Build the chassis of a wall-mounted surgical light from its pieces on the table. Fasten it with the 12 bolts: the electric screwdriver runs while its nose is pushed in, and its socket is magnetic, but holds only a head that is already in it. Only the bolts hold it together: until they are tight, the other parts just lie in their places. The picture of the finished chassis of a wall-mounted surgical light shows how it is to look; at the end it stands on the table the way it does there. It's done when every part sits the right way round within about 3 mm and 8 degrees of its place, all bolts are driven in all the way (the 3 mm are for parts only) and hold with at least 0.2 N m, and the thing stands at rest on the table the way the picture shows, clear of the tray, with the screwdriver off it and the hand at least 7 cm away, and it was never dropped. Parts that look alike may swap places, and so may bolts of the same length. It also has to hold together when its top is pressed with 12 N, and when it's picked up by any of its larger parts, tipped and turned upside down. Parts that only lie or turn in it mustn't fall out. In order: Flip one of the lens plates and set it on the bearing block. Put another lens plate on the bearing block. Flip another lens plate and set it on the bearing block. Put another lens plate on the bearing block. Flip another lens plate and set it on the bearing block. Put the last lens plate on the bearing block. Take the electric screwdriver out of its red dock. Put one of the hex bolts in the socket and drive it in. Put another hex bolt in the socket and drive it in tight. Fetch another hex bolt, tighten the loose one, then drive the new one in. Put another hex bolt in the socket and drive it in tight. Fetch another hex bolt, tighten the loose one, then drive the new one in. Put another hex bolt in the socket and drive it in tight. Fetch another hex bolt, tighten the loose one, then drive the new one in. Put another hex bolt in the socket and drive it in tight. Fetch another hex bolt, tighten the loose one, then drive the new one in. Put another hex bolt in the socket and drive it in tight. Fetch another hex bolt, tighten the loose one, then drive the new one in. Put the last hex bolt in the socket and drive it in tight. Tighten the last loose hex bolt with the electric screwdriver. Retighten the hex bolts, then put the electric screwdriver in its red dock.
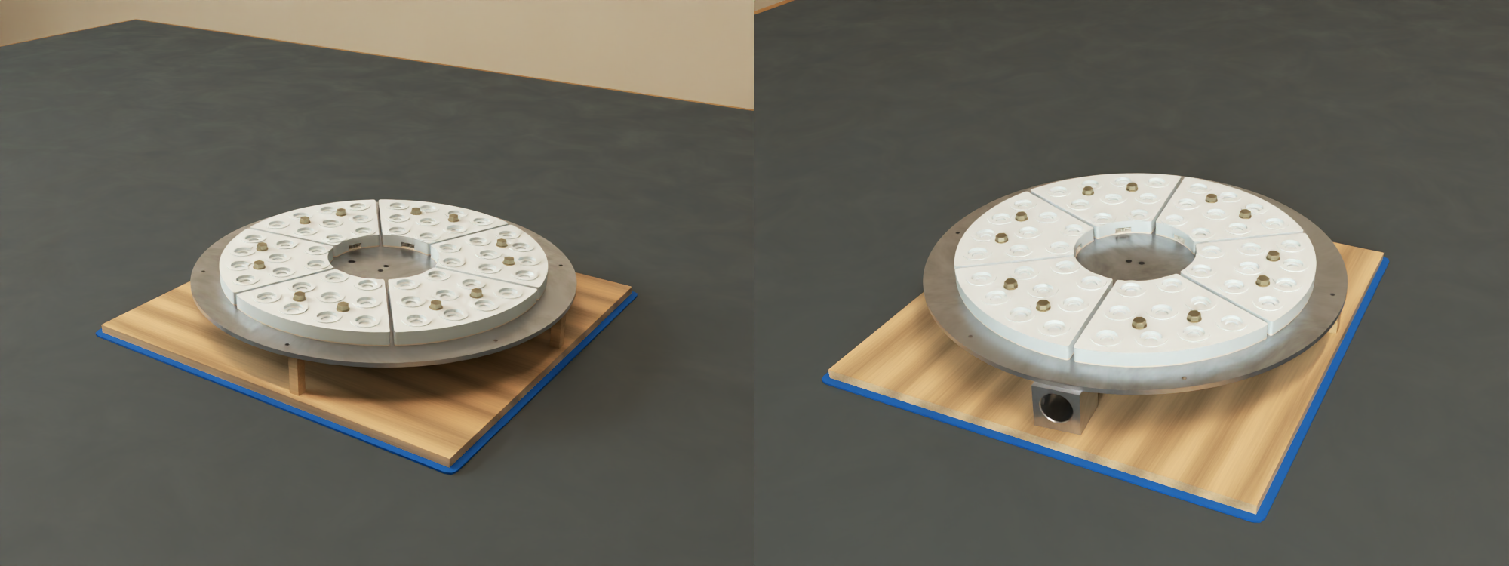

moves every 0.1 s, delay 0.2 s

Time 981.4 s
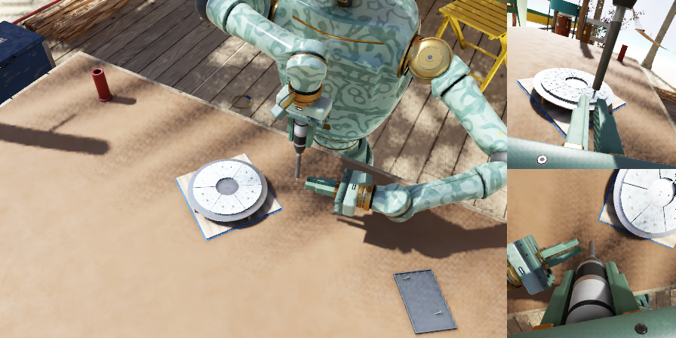C549 R526682430501600500414501551033e478625486 L533714427408511538538496592007e652694424

R466507522 L510503489514496488500
R461509526 L510503489514496487505e504482496
R458510528 L511503489514496487500
R457510528 L511503488513496487500
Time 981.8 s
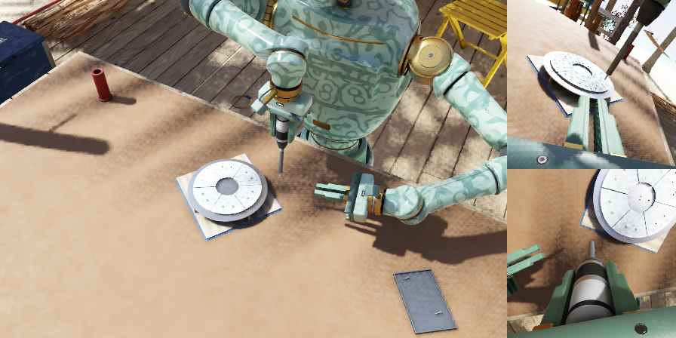C549 R515685438500600499414500551033e469625492 L538716421409519536531473591007e655688424

R458510528 L510504489513496487497
R458510528 L511504489514496487500
R462511526 L511503489514496488500
R468512522 L511503489513496488500
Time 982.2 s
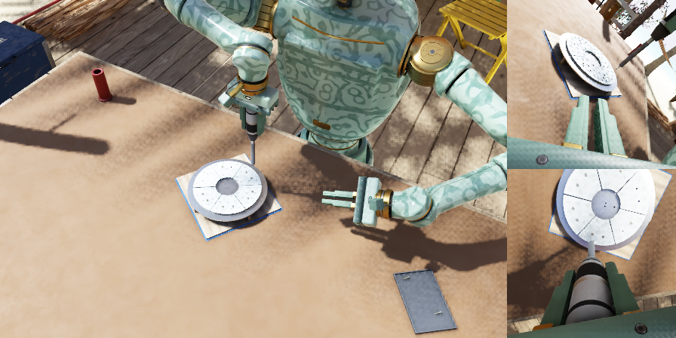C549 R497690450500600499414500551033e453629505 L542717416411529536518451585008e657682423

R477513515 L510503489513495488500
R486512509 L510503489513493488500
R493510505 L511503488512492488500
R498508503 L512503488512492488500
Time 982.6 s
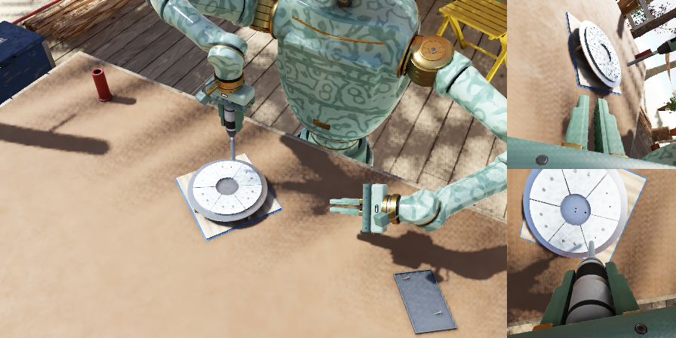C549 R485695458500600500414500551033e443634517 L547719411415538536502434575008e657678422

R500506501 L512503488512491487500
R500503500 L511503489512491487500
R500501500 L511502489511491488500
R500500500 L511503489511491488500
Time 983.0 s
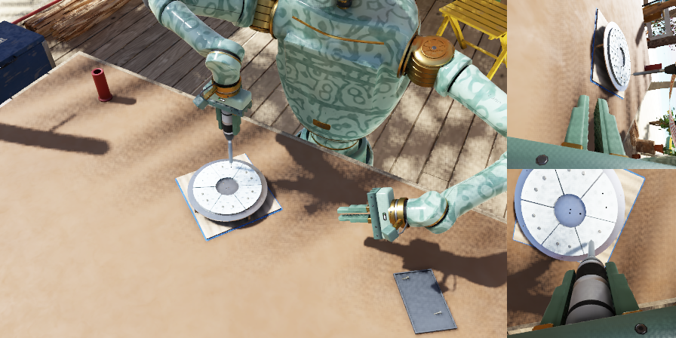C549 R484699459500600500414500551033e441636518 L551721406418547533480423561008e658675422

R500500501 L511503489512491488500
L511503489512491488500e497492497
L511502490512491488500
R501498500500500499500 L511502489511490488500
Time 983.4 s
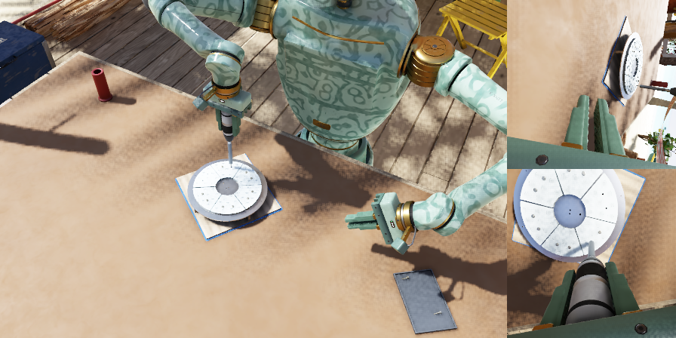C549 R484700459500600500414500551033e441637518 L556723401423556531459420543008e658673422

L511503489510489489500
L511503488509489489500
R500499501 L511503489509488489500
L511503488509487489500
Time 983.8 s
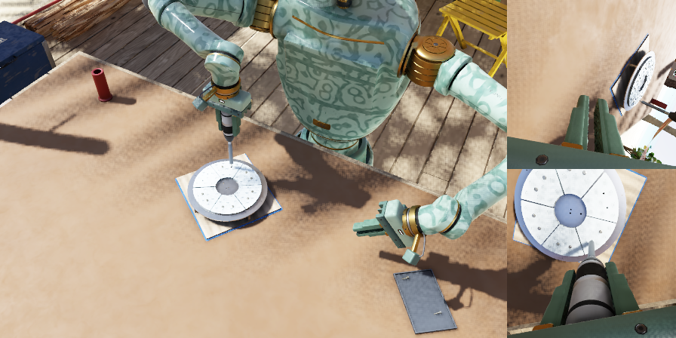C549 R484700459501600500414501551033e441637518 L561724395429564529441423523008e657670421

L511502488509487489500
L511502488509487489500
L511502488509487489500
L511503489508487489500
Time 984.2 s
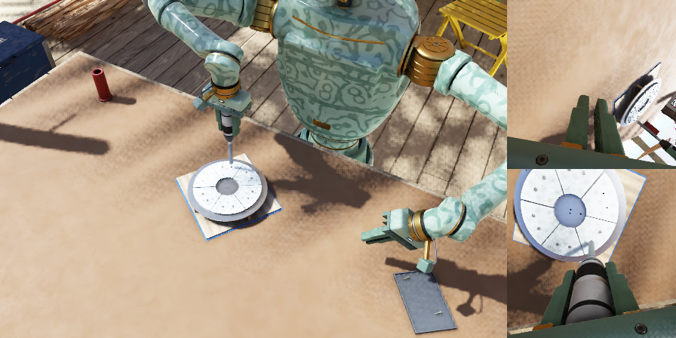C549 R484700459501600500414501551033e441637518 L565725390435571526426432501008e657668421

L511503489508487489500
L512502490509487490500
L512502489508487490500
L511502488507486490500
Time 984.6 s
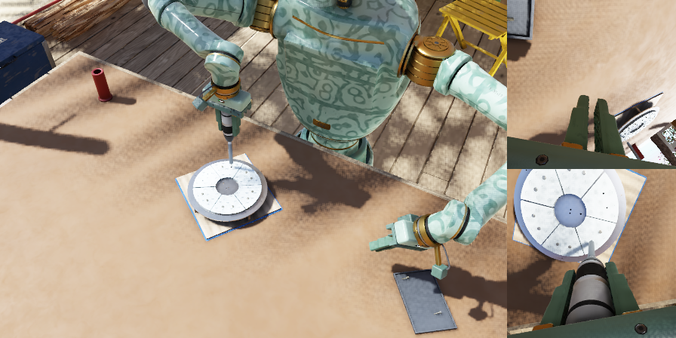C549 R484700459501600500414501551033e441637518 L570727385442578523419446478008e655667420

L511503488506485490500
L512502488506485490500
L512502488505484490500e497493498
L512503489505484491500
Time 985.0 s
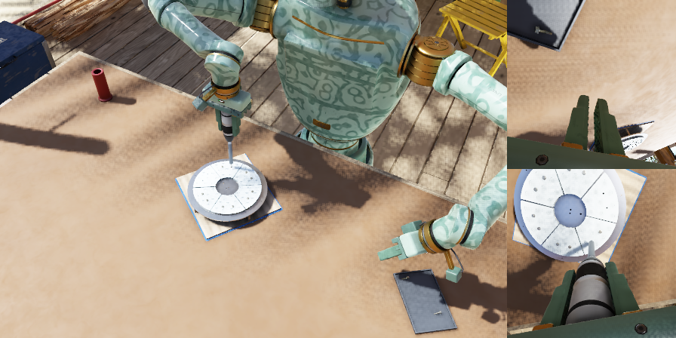C549 R484700459501600500414501551033e441637518 L575728380449584520419461456008e654666419

L511502488504484491500
L512502488504484491500
L512502489505484491500
L512502489505484491500
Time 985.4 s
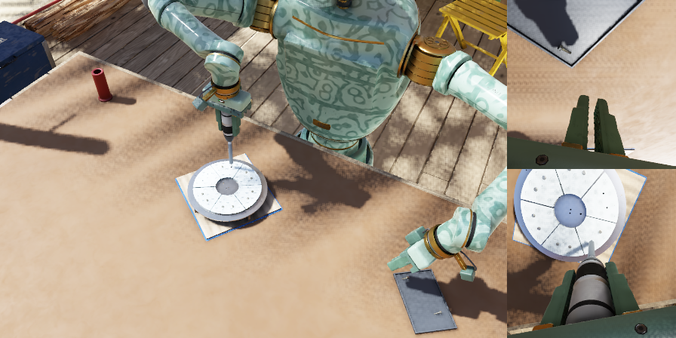C549 R484700459501600500414501551033e441637518 L580729375457589515427475436008e653664418

L511502489504484490500
L511502489504484491500
L512502489504484491500
L512501488503483492500
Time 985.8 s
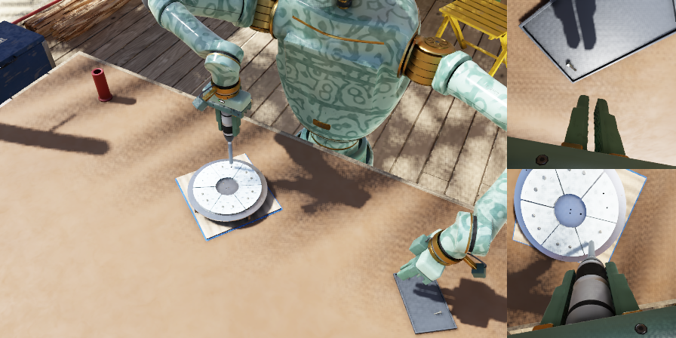C549 R484700459501600500414501551033e441637518 L585730370466593512442489419008e650662416

L512501488502483492500
L512502488500483492500
L512502488500483492500
L511501488500482493500
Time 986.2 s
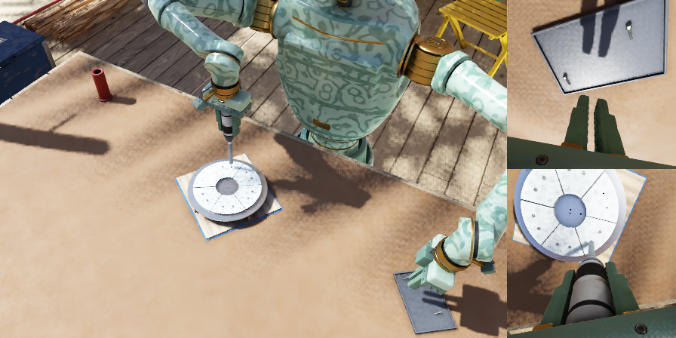C549 R484700459501600500414501551033e441637518 L590731365475596508463499407008e648662415

L512502488500482493500
L512502489500483492500
L512502489500483492500e491495496
L511502488499482493500
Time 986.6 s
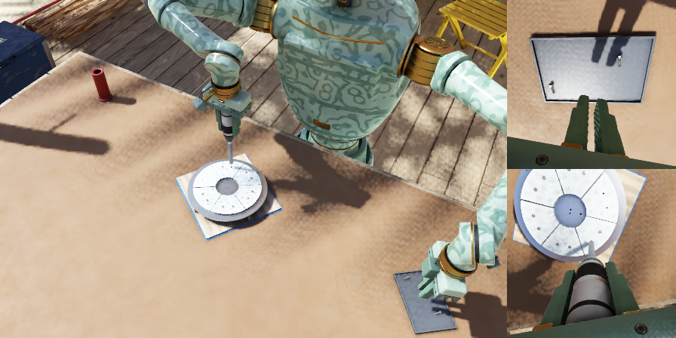C549 R484700459501600500414501551033e441637518 L595732360484599503488501401008e646661414

L511503489499483493500
L511504490500484493500
L509506492500488495500
L506509494500491496500
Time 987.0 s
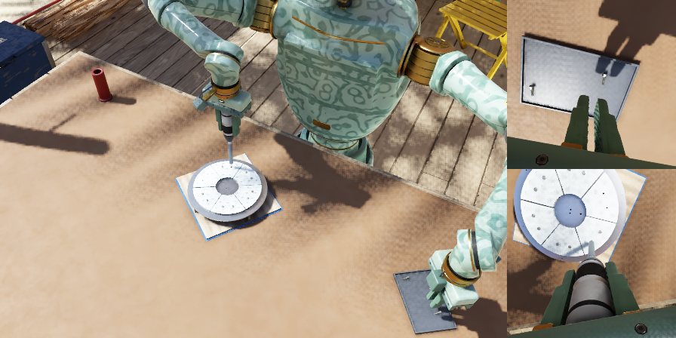C549 R484700459501600500414501551033e441637518 L599733356493600500511501401008e642660412

L504509497
L502508499500498499500
hold
L500501501
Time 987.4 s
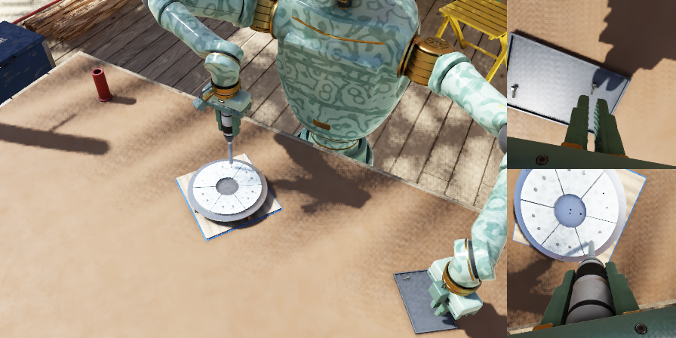C549 R484700459501600500414501551033e441637518 L601737353499600500524500403008e638661411

hold
hold
hold
hold
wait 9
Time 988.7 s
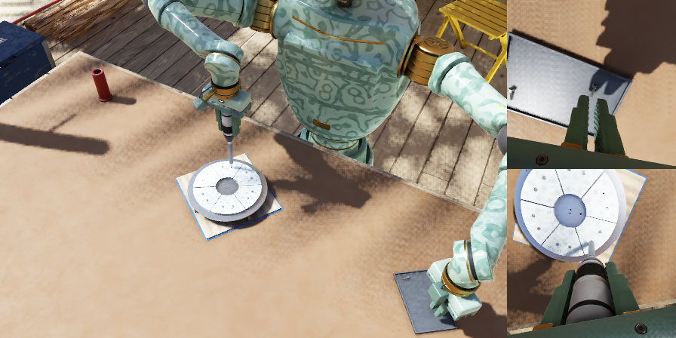C549 R484700459501600500414501551033e441637518 L601738353499600500525500403008e638662411

hold
hold
hold
hold
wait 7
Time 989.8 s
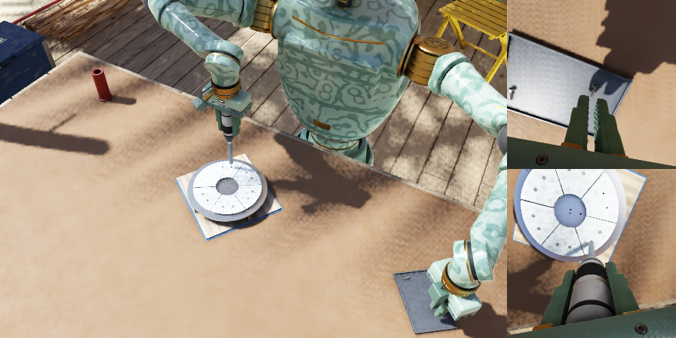C549 R484700459501600500414501551033e441637518 L601738353499600500525500403008e638662411

hold
hold
hold
hold
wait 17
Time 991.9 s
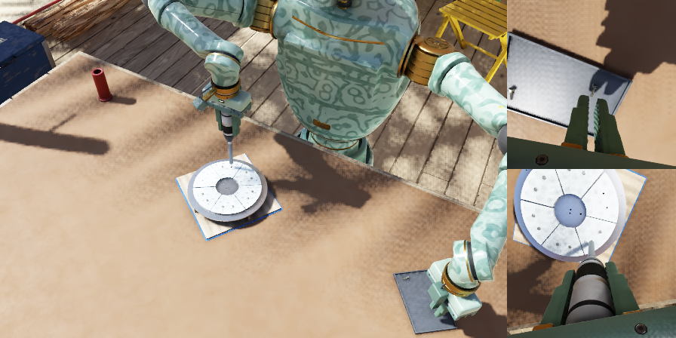C549 R484700459501600500414501551033e441637518 L601738353499600500525500403008e638662411

hold
hold
hold
hold
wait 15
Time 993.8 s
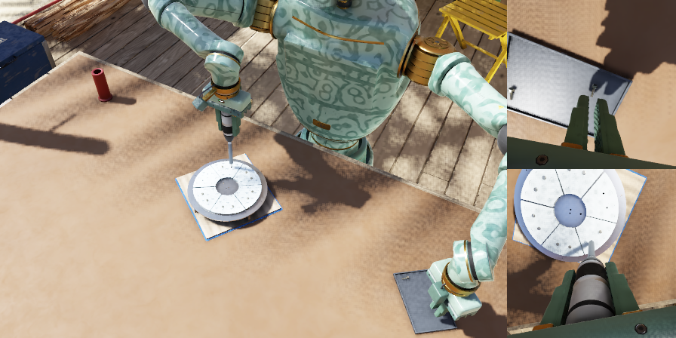C549 R484700459501600500414501551033e441637518 L601738353499600500525500403008e638662411

hold
hold
hold
hold
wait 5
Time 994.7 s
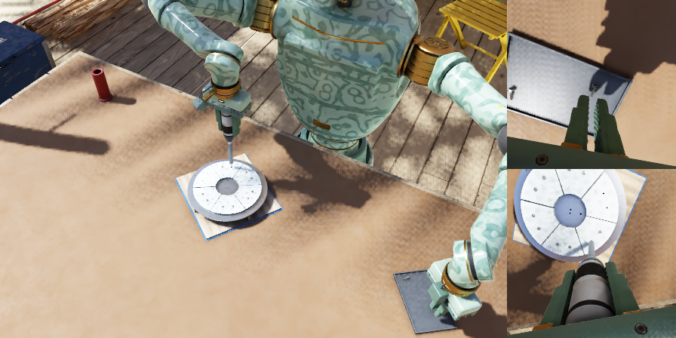C549 R484700459501600500414501551033e441637518 L601738353499600500525500403008e638662411

hold
hold
hold
hold
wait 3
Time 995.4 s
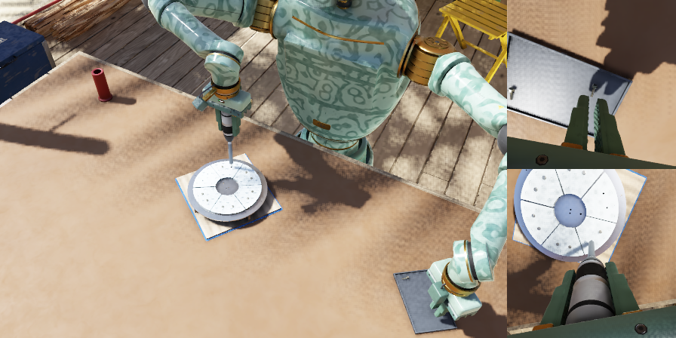C549 R484700459501600500414501551033e441637518 L601738353499600500525500403008e638662411

hold
hold
hold
hold
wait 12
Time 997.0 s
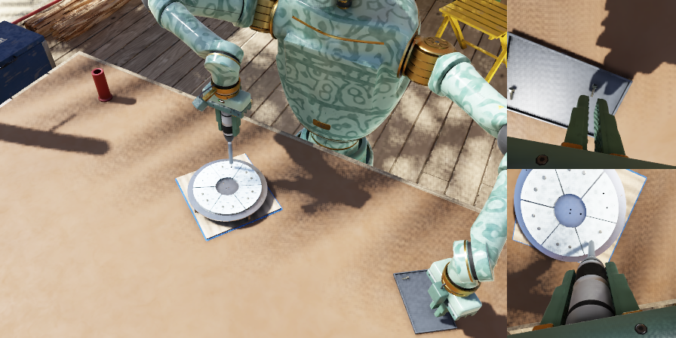C549 R484700459501600500414501551033e441637518 L601738353499600500525500403008e638662411

hold
R500501500 L500501500
R499503500 L501504501499501500500
R499503500 L501507501499502500500
R500500501 L502509501500502499500
L501509500
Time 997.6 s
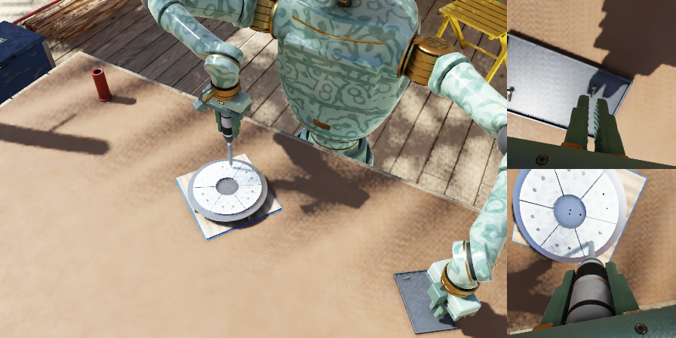C549 R484701458501600500414501551033e441638518 L601739353499600499524499403008e638662411

L500507500500501500500
L500505501
L501503501
L501501501
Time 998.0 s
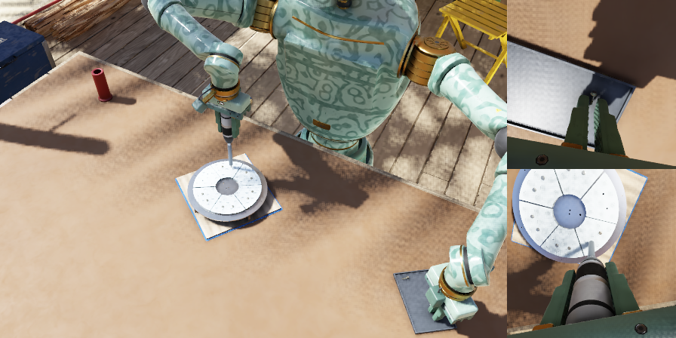C549 R484701458501600500414501551033e441638518 L602743353500600499522499402008e637664410

hold
L501501501500500500497
hold
hold
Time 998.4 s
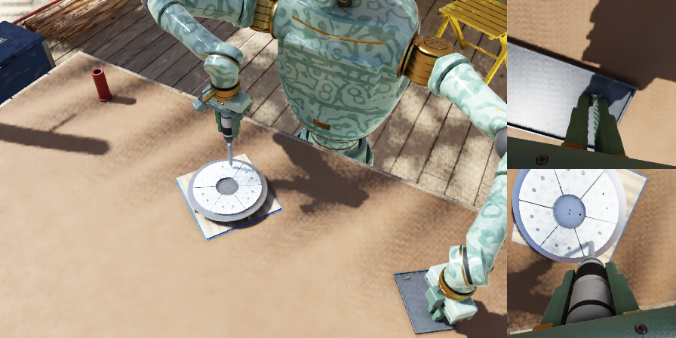C549 R484701459501600500414501551033e441638518 L602743353499600499522499402007e638664411

hold
hold
hold
hold
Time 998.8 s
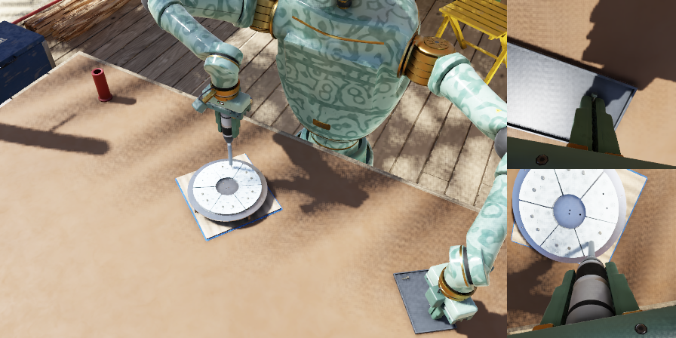C549 R484701459501600500414501551033e441638518 L602743353499600499522499402002e638664411

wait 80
R501500500
R501503500
R501504500
hold
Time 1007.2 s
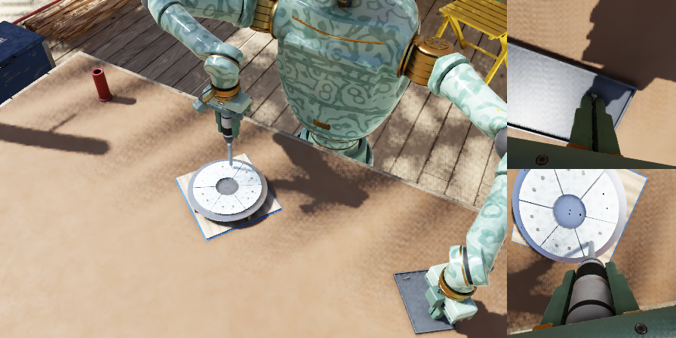C549 R484701458501600500414501551033e441638518 L602743353499600499522499402002e638664411

hold
hold
hold
hold
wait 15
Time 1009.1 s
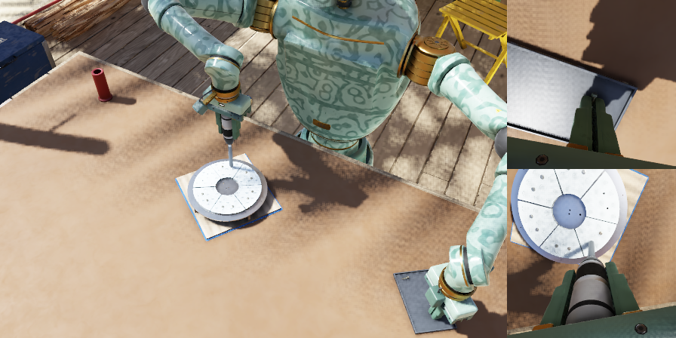C549 R484702458501600500414501551033e441639517 L602743353499600499522499402002e638664411

hold
hold
hold
hold
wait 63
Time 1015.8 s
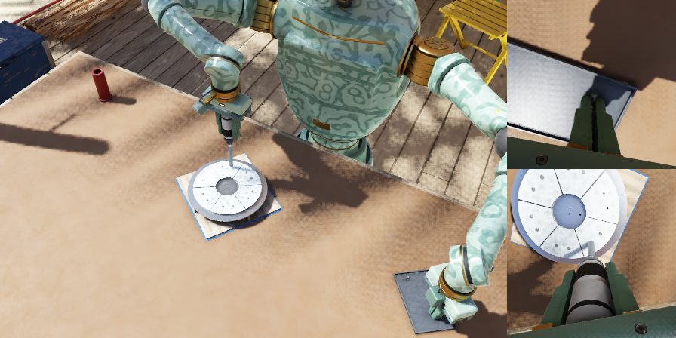C549 R484702458501600500414501551033e441639517 L602743353499600499522499402002e638664411

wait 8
R500500501 L500499501
R500502501 L500496501
R500504500 L500491501
R500506500 L499486502500502501500
R500506500 L497484504500505502500
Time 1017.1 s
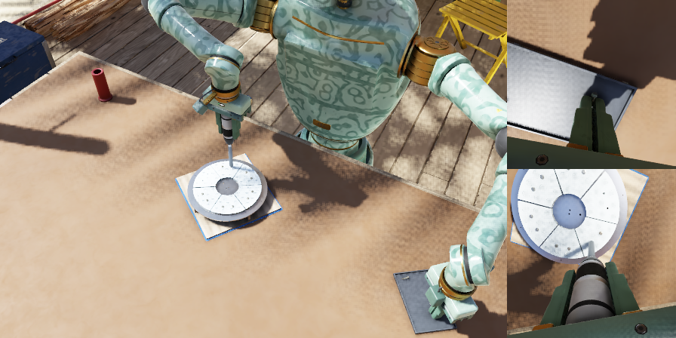C549 R484703459501600500414501551033e441639517 L602743354499600499522499402002e638664411

R500505501 L493486506500510504500
L491490508500513505500
L489494510500516506500
L489496512500518507500
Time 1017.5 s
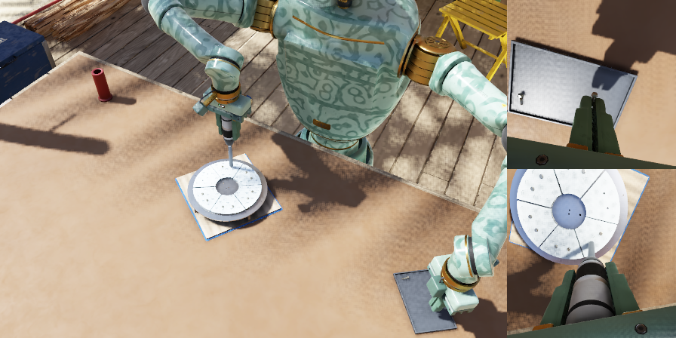C549 R484703459501600500414501551033e440639517 L600737355495600499512500401002e641662412

R500505500 L488496513500518508500
L488496513501518508500
L488497513501518508500
L487497513500518508500
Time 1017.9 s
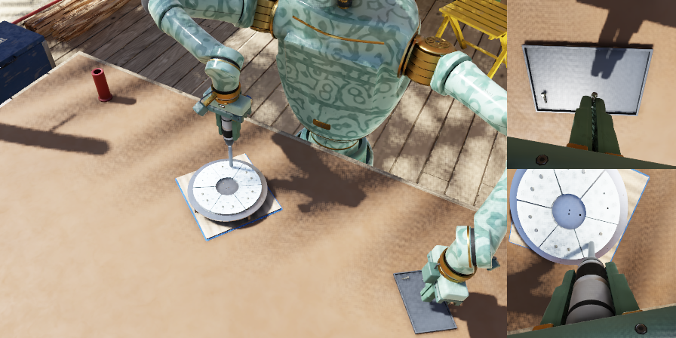C549 R484703458501600500414501551033e440639517 L595735360485599502487500401002e645662414

L488497513500518508500
L488497513500518507500
L488497513499518508500
L488497513498518508500e505499503
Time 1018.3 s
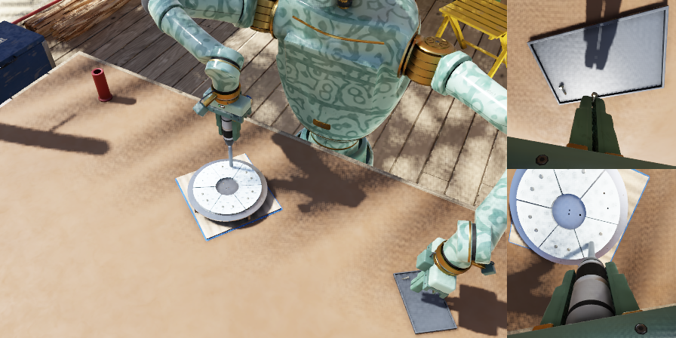C549 R484704458501600500414501551033e441639517 L591734365475597508461497408002e647663415

L488496512497517509500
L487496512496517509500
L488497512496516509500
R500504501 L488497512496516510500
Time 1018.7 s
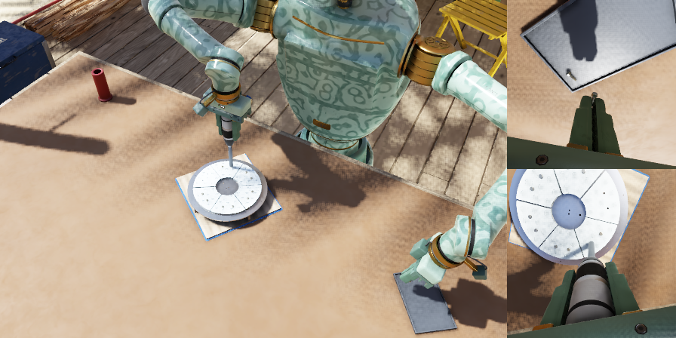C549 R484704458501600500414501551033e440639517 L585733371466593512440488421002e649663416

L488496512495516510500
L488496513495517509500
R499505500 L488496513495517509500
L488496513495516510500
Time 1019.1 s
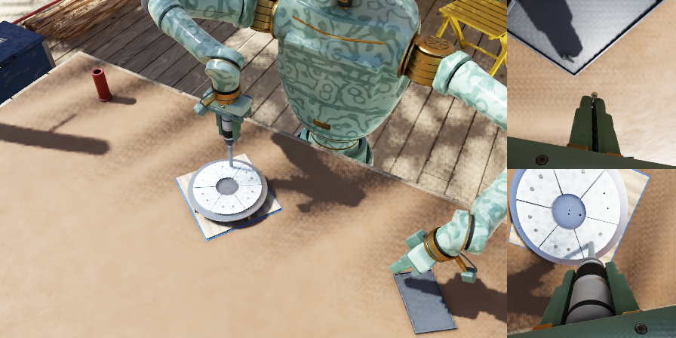C549 R484704459501600500414501551033e440639517 L580732376457589515425474439002e652664417

L488496513495516510500
L488496513495516510500
L488496512494515510500
L488496512493515510500
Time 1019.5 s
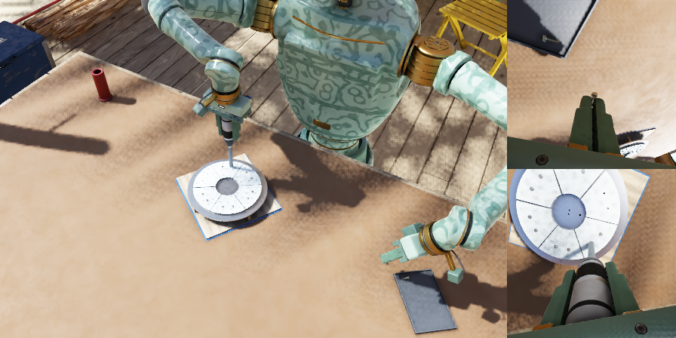C549 R484704458501600500414501551033e440640517 L575730381449584520418459461002e654666418

L488496512492514511500
L488496512492513511500
L488496512491513511500
R500504500 L488496513491514511500
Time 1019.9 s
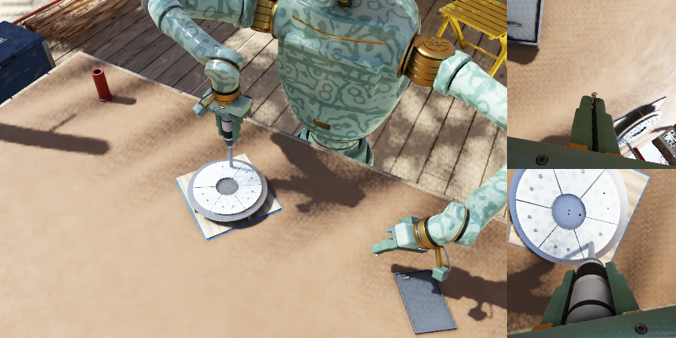C549 R484704458501600500414501551033e440640517 L570729386441578523419444483002e655667419

L489495513491514512500
L489496513491513512500
R500500501 L488496512491513511500
R500497501 L488496512491513511500
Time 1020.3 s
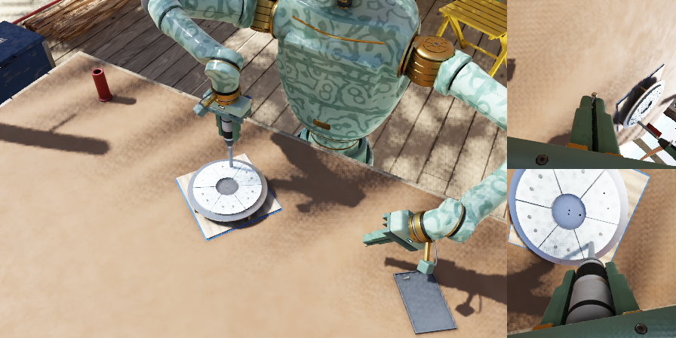C549 R484704458501600500414501551033e440640517 L565727391434570526429430507002e657669420

L488495513491513511500
L489495513490512512500
L489495513489511512500
L489496513489510512500e502501502
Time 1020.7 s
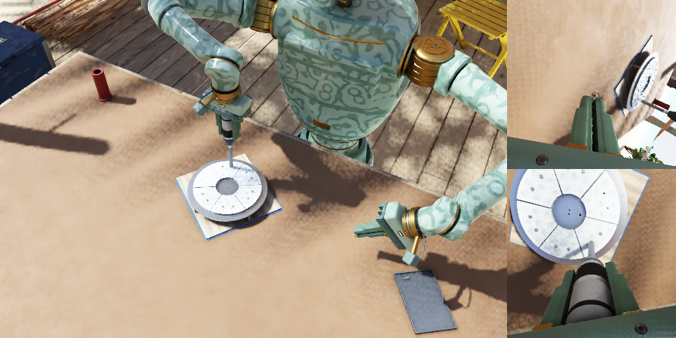C549 R484703459501600500414501551033e440639517 L560725396428563530444422529002e657671421

L489495512488509512500
L489495513488509513500
L489496513488509513500
L489496513488509512500
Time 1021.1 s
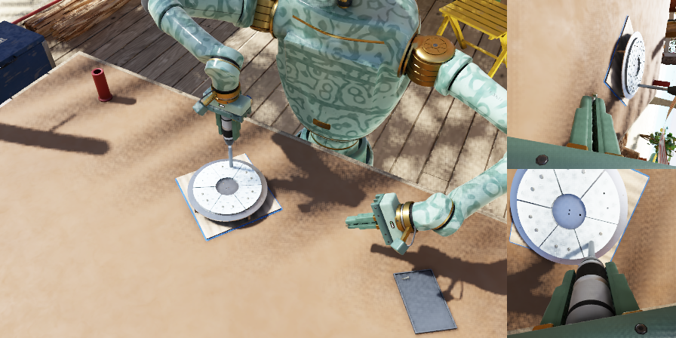C549 R484703459501600500414501551033e440639517 L555723402422555531464421549002e658672422

L489495512488509512500
L489495513488509513500
L489496513488509513500
L489496513487509513500
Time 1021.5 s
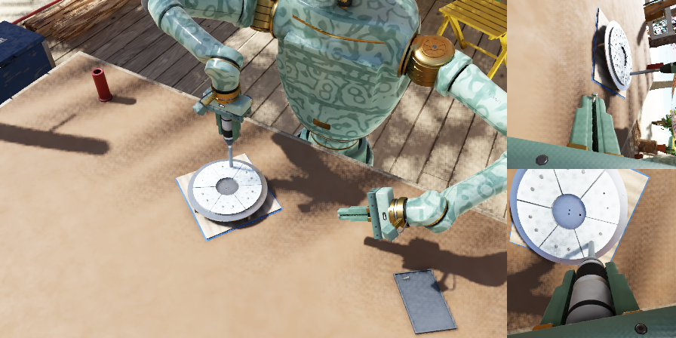C549 R484703459501600500414501551033e440639517 L550721407417545533486426566002e658675422

L489495513487508512500
L490495513487506512500
L490495512487505513500
L489496512486505513500
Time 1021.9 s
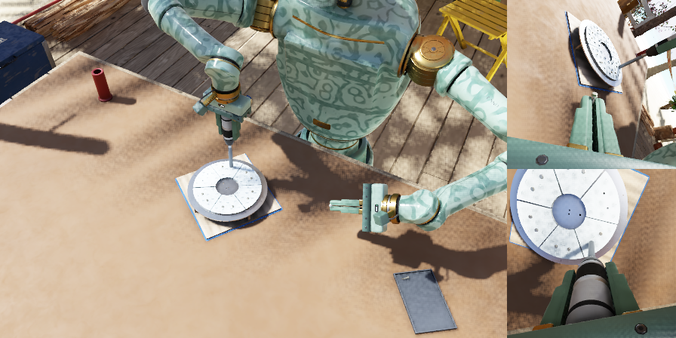C549 R484703459501600500414501551033e440639517 L546719413414536536507439579002e657678422

L489496512486504513500
L489495512486504513500
L490495513486504514500
L489495513486504514500
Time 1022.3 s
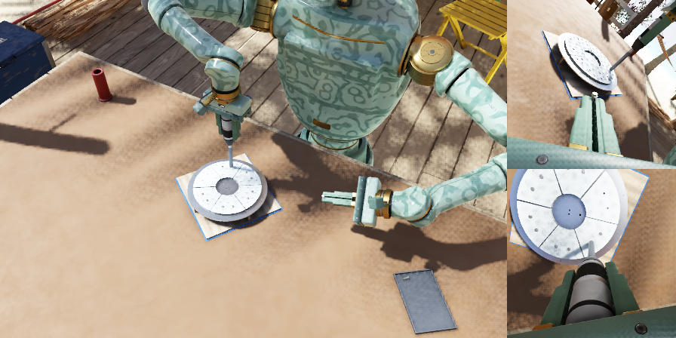C549 R484703459501600500414501551033e440639517 L541717418410527536523459588002e657683423

L489495512486504513500e495512500
L490495512486504513500
L491496511488504512500
L493497510490503510500
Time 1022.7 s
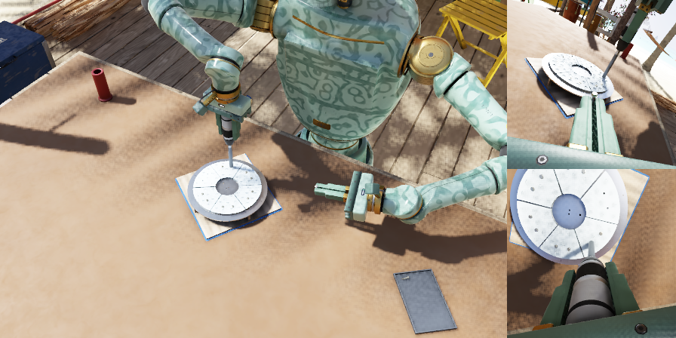C549 R484703459501600500414501551033e440639517 L537715423408516537534483592002e655688424

L495497507493502507500
L497498504496501504500
L499499502498500502500
hold
